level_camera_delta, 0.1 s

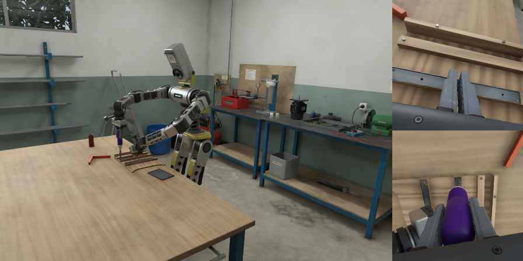R -503 520 1802, -1 100 0, -71 -1 70, 34. L -421 660 1861, -47 61 64, 81 0 59, 4. Base. Camera 708, 1 25 97, 100 -3 0

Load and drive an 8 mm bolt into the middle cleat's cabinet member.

R500496499499500500490 L501503499500500500503 B500500500
